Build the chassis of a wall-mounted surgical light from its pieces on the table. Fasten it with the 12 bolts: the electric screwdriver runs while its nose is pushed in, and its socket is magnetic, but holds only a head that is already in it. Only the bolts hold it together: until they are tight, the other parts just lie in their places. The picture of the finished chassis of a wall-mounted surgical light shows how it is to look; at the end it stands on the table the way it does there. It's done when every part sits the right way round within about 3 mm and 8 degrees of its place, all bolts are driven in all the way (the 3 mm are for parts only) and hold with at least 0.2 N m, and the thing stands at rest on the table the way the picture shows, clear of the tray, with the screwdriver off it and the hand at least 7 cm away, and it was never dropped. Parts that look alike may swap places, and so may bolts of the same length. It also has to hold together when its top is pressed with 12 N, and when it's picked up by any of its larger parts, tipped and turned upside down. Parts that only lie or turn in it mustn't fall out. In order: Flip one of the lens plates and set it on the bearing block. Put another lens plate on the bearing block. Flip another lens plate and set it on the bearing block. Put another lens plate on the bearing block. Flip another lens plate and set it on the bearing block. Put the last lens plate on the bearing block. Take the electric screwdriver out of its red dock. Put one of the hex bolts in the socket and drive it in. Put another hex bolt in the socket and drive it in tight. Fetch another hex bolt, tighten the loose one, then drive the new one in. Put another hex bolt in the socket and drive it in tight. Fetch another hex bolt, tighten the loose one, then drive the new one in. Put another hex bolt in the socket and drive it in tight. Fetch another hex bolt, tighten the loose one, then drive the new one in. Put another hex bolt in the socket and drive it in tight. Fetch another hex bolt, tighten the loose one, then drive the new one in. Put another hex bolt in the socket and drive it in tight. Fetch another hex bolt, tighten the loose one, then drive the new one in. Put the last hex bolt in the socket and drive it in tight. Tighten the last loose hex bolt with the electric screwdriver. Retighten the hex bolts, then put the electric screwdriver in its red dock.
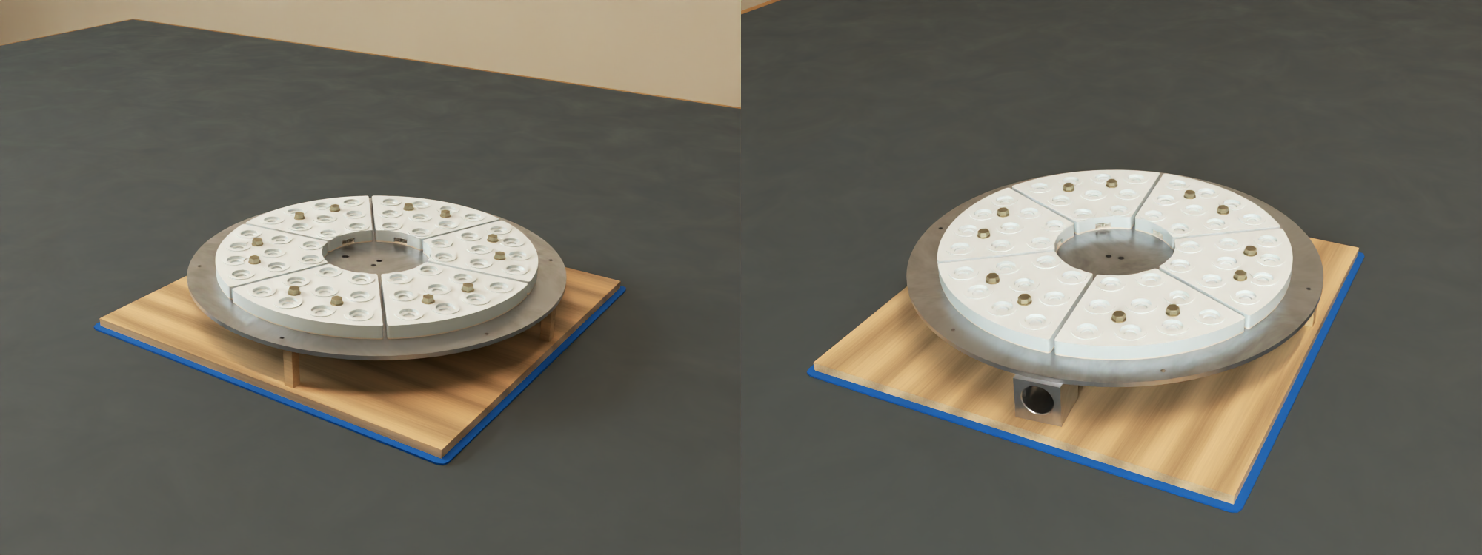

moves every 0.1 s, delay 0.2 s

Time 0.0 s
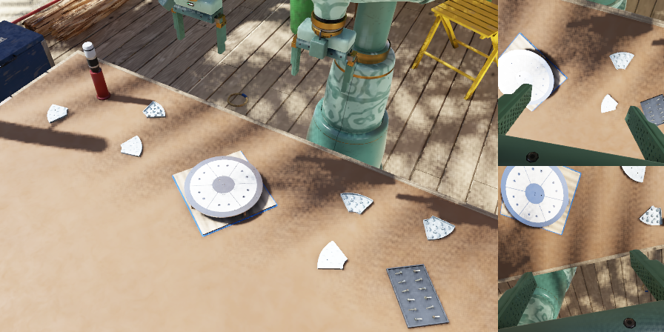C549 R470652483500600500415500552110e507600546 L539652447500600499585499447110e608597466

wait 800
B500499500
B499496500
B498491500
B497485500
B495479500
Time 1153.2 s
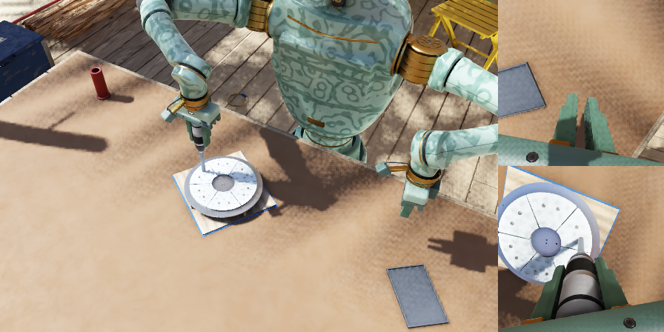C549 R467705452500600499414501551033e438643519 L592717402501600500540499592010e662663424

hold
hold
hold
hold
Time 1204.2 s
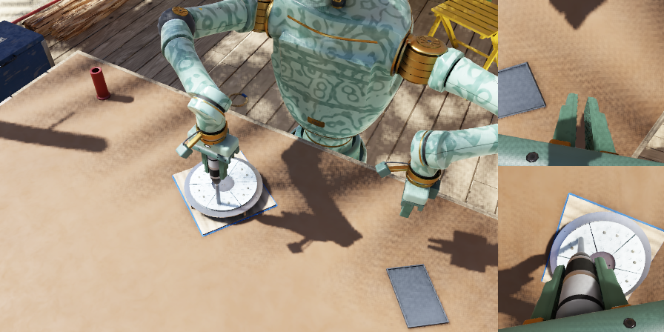C549 R479704423500600499414501551033e455645493 L592717402501600500540499592010e662663424

R500491501
R502489501
R508492502
R513496502
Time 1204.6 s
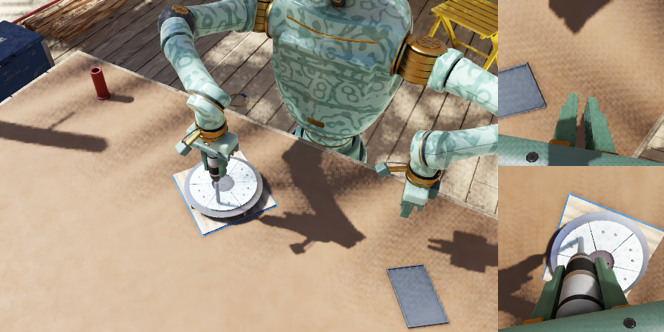C549 R479702423501600500414501551033e455644493 L592717402501600500540499592010e662663424

R515499502
R514500502
R508503501
R503506500
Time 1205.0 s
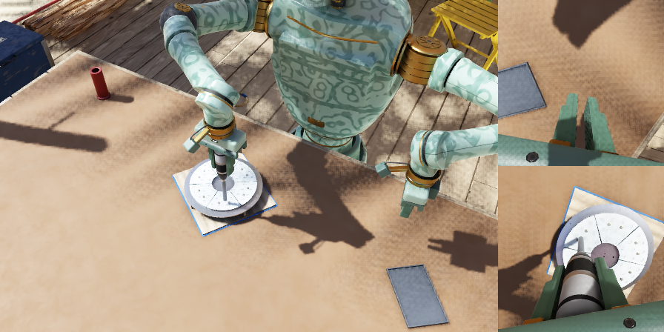C549 R484701424500600500414501551033e457642492 L592717402502600500540499592010e662663424

R500506500
R501504501
R501503501
R500503501
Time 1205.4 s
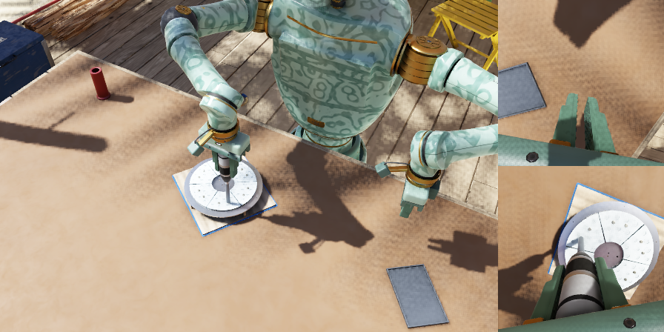C549 R485703424501600500414501551033e457643491 L592717402502600500540499592010e662663424

R500507501
R500509501
hold
hold
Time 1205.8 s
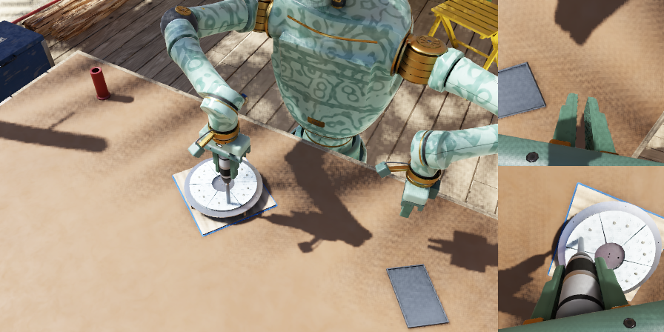C549 R486704424500600499414501551033e457644491 L592717402501600500540499592010e662663424

hold
hold
hold
hold
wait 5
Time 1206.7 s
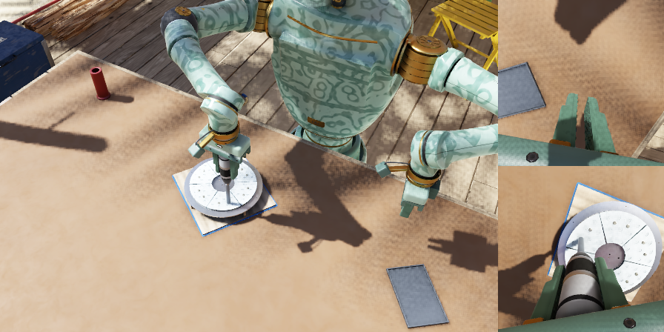C549 R486705424500600499414501551033e457644491 L592717402501600500540499592010e662663424

hold
hold
hold
hold
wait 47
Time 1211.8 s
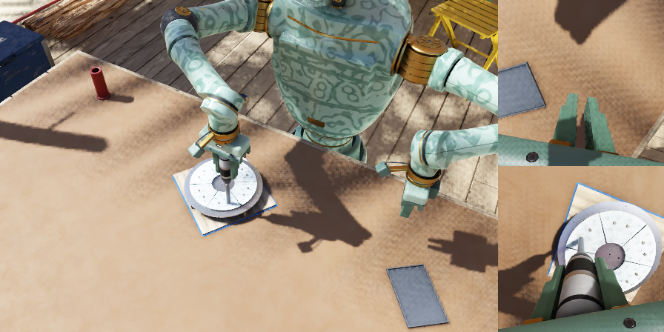C549 R486705424500600499414501551033e457644491 L592717402501600500540499592010e662663424

hold
hold
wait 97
R500501500
R500498500
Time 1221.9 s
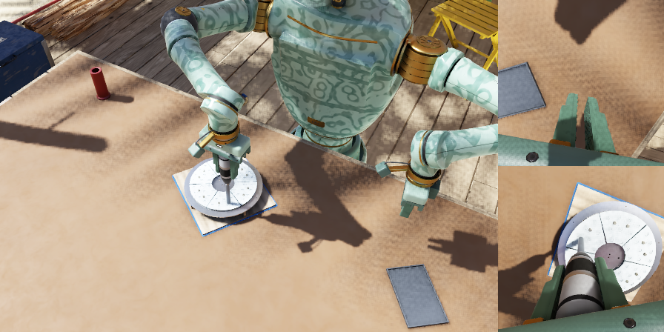C549 R486705424500600499414501551033e457644491 L592717402501600500540499592010e662663424

R500495501
R500493501
R500491501
R501489502e503491501
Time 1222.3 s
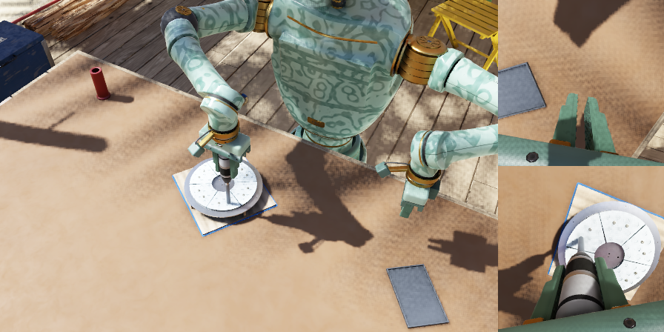C549 R486704424500600499414501551033e457644491 L592717402502600500540499592010e662663424

R505492504
R510495507
R517498512
R520498515
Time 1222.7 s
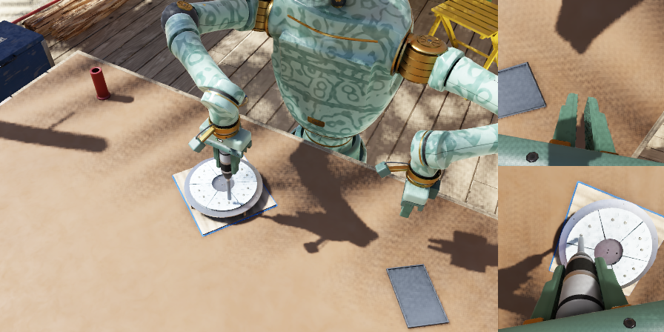C549 R487700425500600500414501551033e458641492 L592717402502600500540499592010e662663424

R519499513
R514501510
R507504505
R502506502
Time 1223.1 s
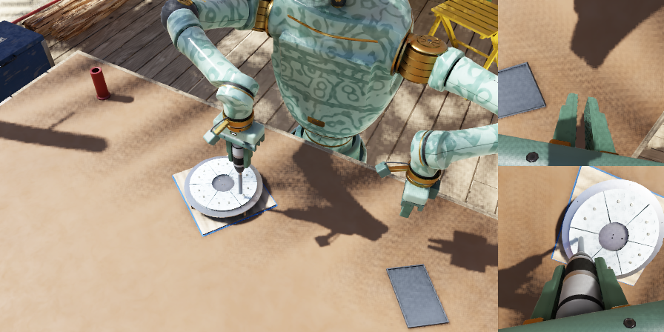C549 R494700429500600499414501551033e458638493 L592717402502600500540499592010e662663424

R501506501
R501504501
R500502500
R500504500
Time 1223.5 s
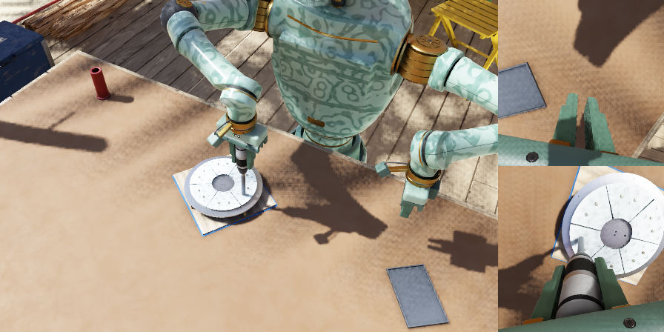C549 R496703430501600500414501551033e458639493 L592717402502600500540499592010e662663424

R500507500
R500509501
R500508501
hold
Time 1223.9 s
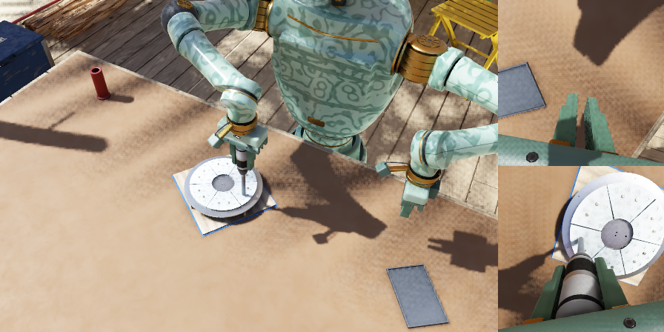C549 R496704430500600499414501551033e458640492 L592717402501600500540499592010e662663424

hold
hold
hold
hold
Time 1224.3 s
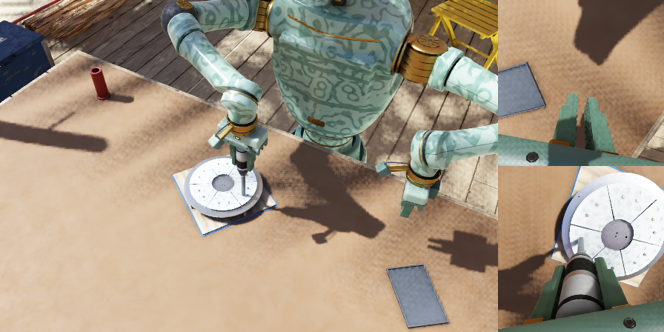C549 R496705430500600499414500551033e458640492 L592717402501600500540499592010e662663424

hold
hold
hold
hold
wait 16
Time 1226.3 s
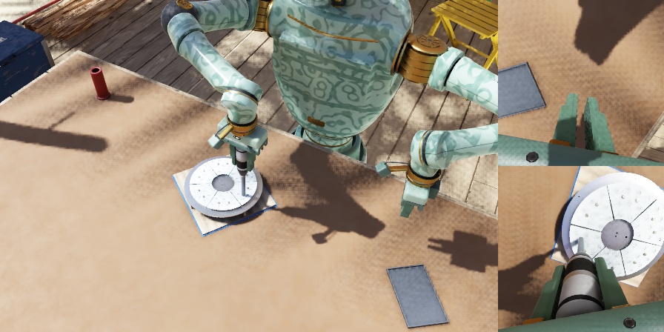C549 R496705430500600499414501551033e458640492 L592717402501600500540499592010e662663424

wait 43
R500504501
R500501501
R500498501
R500496501
R500494501
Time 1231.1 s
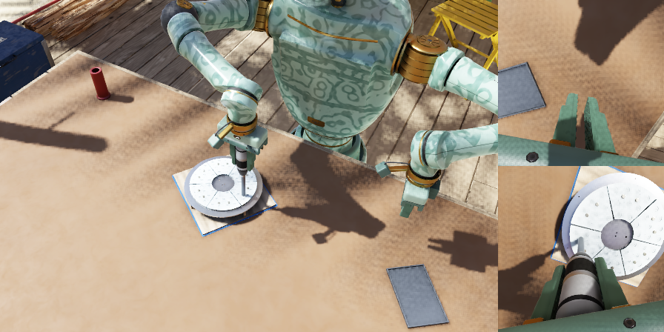C549 R496704430500600499414501551033e458640492 L592717402501600500540499592010e662663424

R500491501
R500489502
R503492507
R505495512
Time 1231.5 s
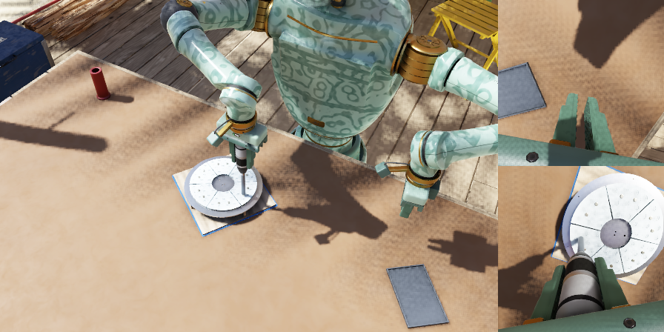C549 R495702430501600500414501551033e458639493 L592717402502600500540499592010e662663424

R507498514
R507500513
R504504508
R502506504
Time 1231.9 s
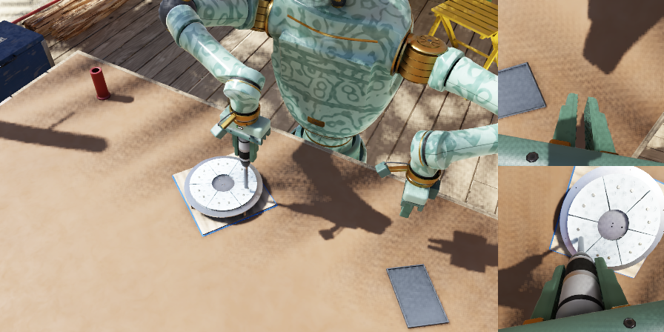C549 R498700435501600499414501551033e457637495 L592717402501600500540499592010e662663424

R500506501
R500504500
R500503501
R501504501
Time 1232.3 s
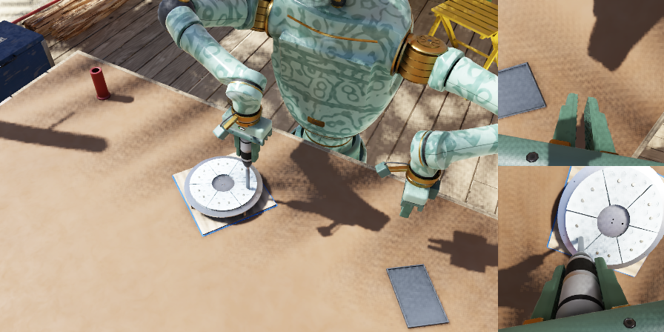C549 R498703436501600500414501551033e456638495 L592717402502600500540499592010e662663424

R500506501
R500509501
hold
R500506501
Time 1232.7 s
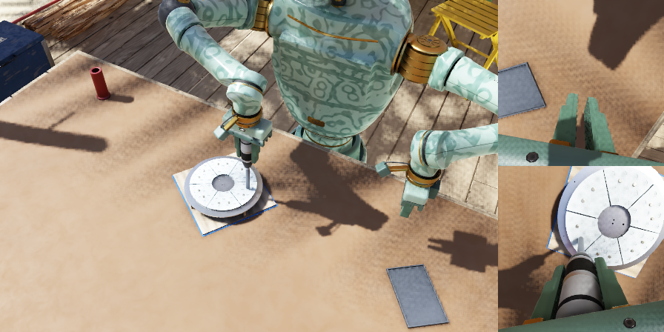C549 R499704436501600499414501551033e456638495 L592717402501600500540499592010e662663424

hold
hold
hold
hold
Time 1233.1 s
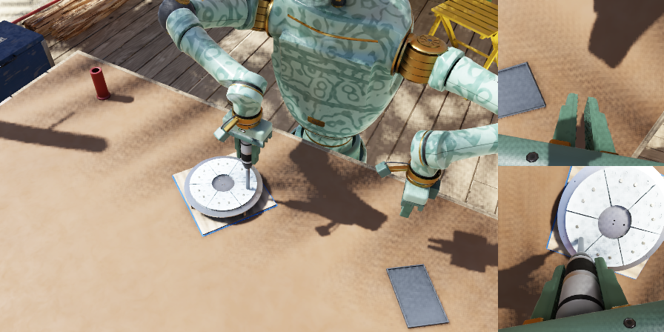C549 R499705436500600499414501551033e456639495 L592717402501600500540499592010e662663424

hold
hold
hold
hold
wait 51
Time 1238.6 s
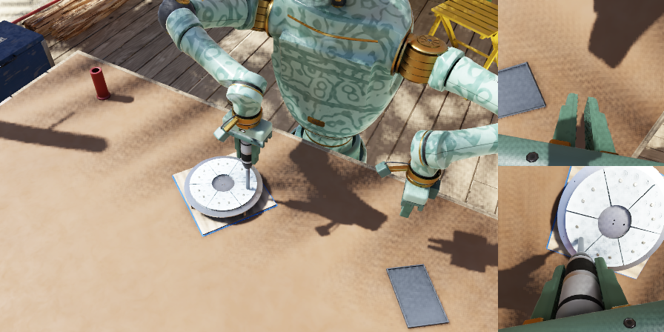C549 R499705436500600499414501551033e456639495 L592717402501600500540499592010e662663424

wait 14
R500503501
R500500501
R500497501
R500495501
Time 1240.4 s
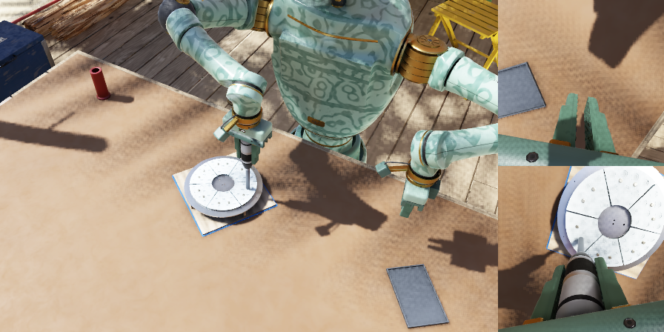C549 R499705436500600499414501551033e456639495 L592717402501600500540499592010e662663424

R500493501
R500489501
R501489504
R500494509
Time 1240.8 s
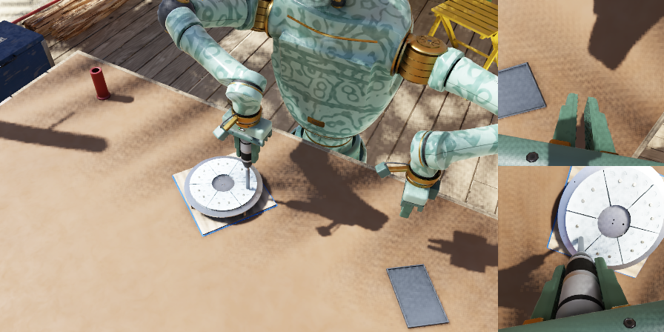C549 R498703436501600500414501551033e456638495 L592717402502600500540499592010e662663424

R499497516
R498498523
R498498525
R498500520
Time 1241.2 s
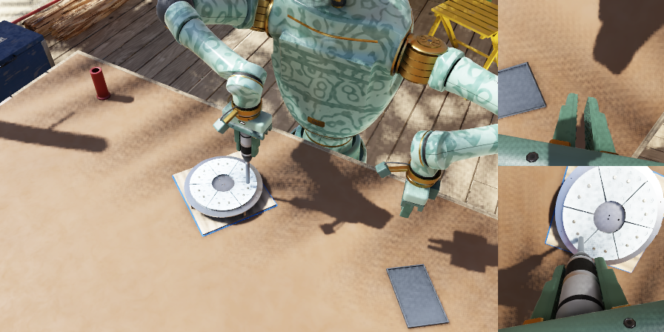C549 R498700439501600499414501551033e455635498 L592717402501600500540499592010e662663424

R499502513
R500505506
R500506502
R500506501
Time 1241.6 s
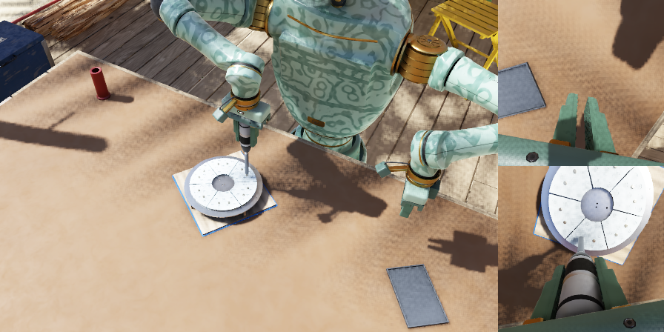C549 R498701448501600499414501551033e451634503 L592717402501600500540499592010e662663424

R500504501
R500502500
R500504500
R500508500
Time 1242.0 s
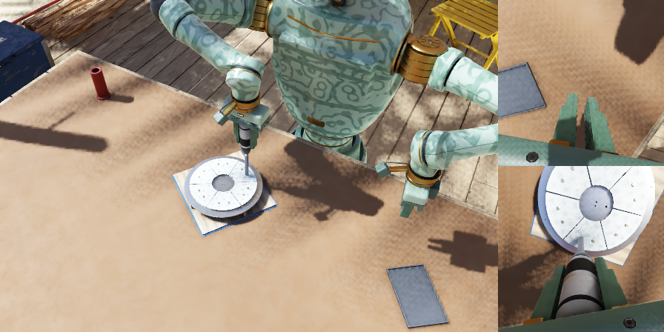C549 R498703448501600500414501551033e451636503 L592717402501600500540499592010e662663424

R500508501
R500506501
hold
hold
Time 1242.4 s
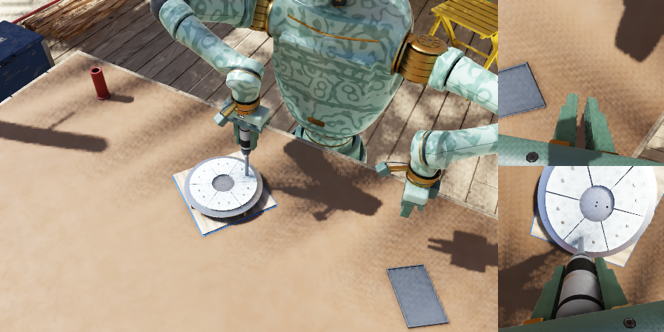C549 R498705448501600499414501551033e450637502 L592717402501600500540499592010e662663424

hold
hold
hold
hold
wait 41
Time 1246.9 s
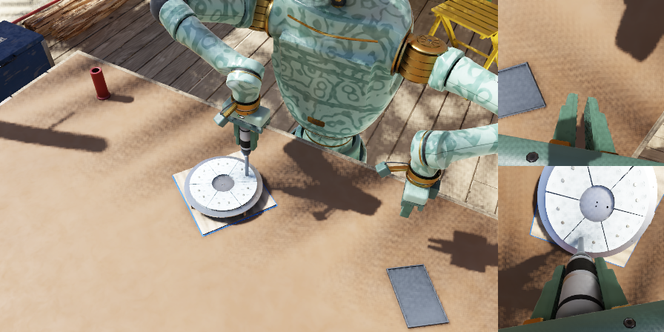C549 R498705448501600499414501551033e450637502 L592717402501600500540499592010e662663424

hold
hold
hold
hold
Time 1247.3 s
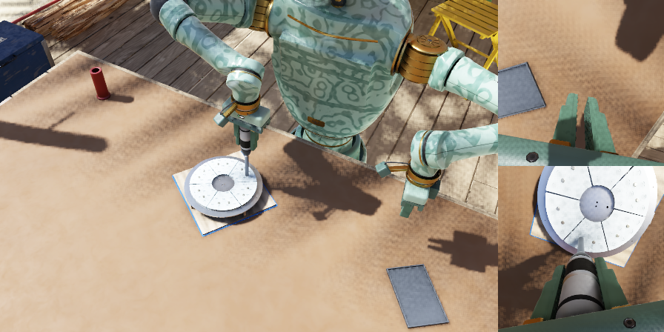C549 R498705448501600499414501551033e450637502 L592717402501600500540499592010e662663424

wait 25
R500502501
R500499501
R500496501
R500494501
R500493501
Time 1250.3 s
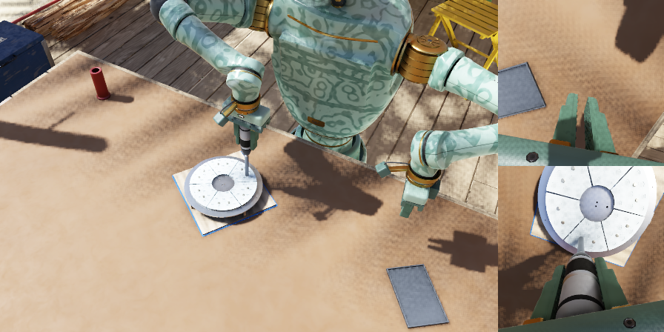C549 R498704448501600499414501551033e450636502 L592717402501600500540499592010e662663424

R500489501
R499490504
R495494508
R492497512
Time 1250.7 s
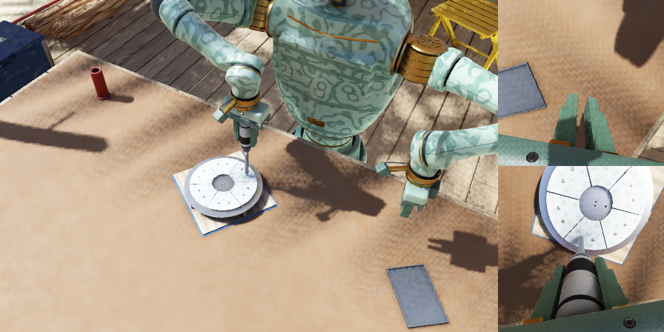C549 R498701448501600500414501551033e451635503 L592716402501600500540499592010e662663424

R491500513
R494502510
R497505505
R499506502
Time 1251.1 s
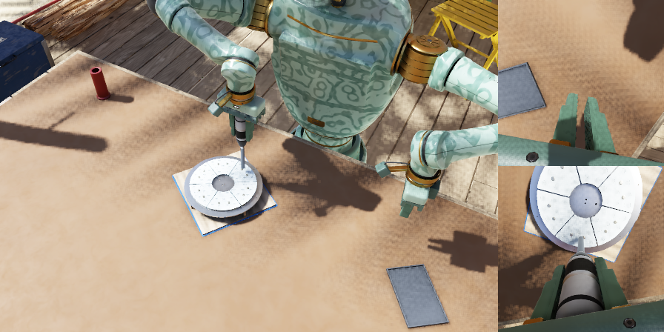C549 R495701453501600499414501551033e448634507 L592717402501600500540499592010e662663424

R500505501
R500503501
R501503501
R500505500
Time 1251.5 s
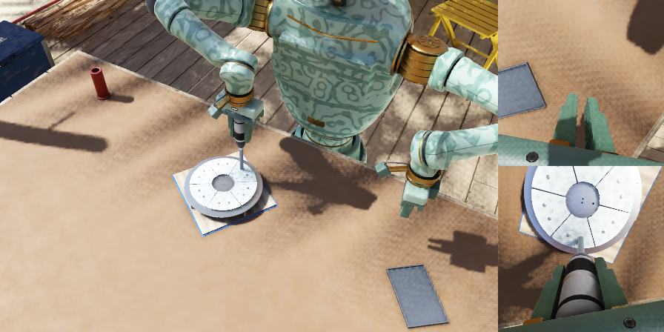C549 R494703453501600500414501551033e447635508 L592717402502600500540499592010e662663424

R500508500
R500508500
hold
hold
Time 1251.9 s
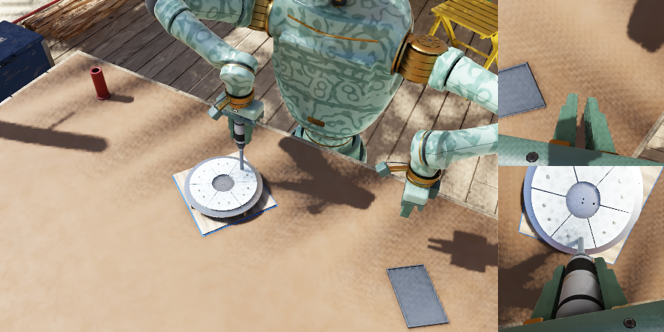C549 R494704453501600499414501551033e447636508 L592717402501600500540499592010e662663424

hold
hold
hold
hold
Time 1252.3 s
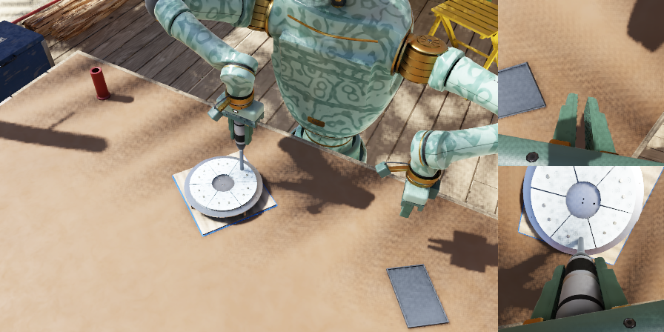C549 R494705453501600499414501551033e447636507 L592717402501600500540499592010e662663424

hold
hold
hold
hold
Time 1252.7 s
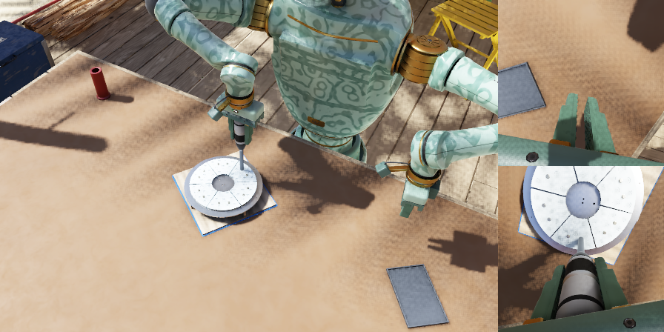C549 R494705453501600499414501551033e447636508 L592717402501600500540499592010e662663424

hold
hold
hold
hold
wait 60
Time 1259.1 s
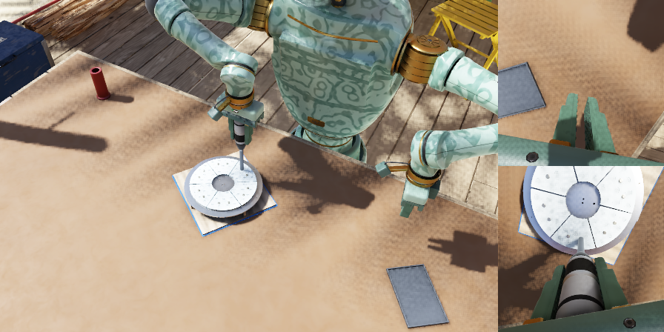C549 R494705453501600499414501551033e447636508 L592717402501600500540499592010e662663424

hold
hold
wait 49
R500501501
R500498501
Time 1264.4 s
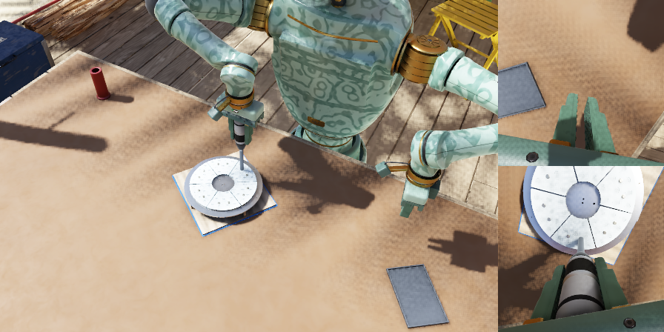C549 R494705453501600499414501551033e447636508 L592717402501600500540499592010e662663424

R500495501
R500493501
R500491501
R500489501
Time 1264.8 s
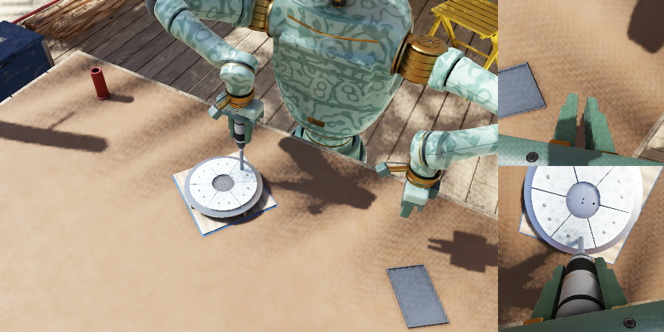C549 R494704453501600499414501551033e447636508 L592717402502600500540499592010e662663424

R496492503
R490495505
R483498509
R478499512
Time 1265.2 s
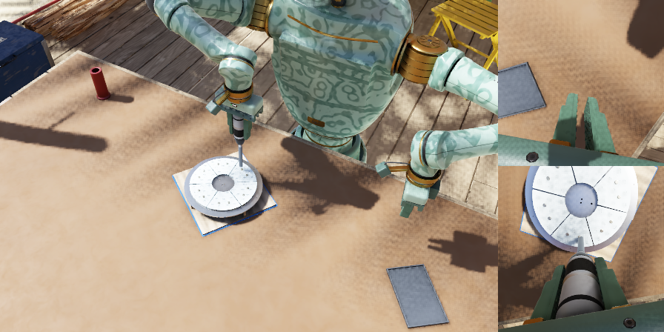C549 R493700454501600500414501551033e447634509 L592717402501600500540499592010e662663424

R480500511
R485501508
R492503504
R497505502
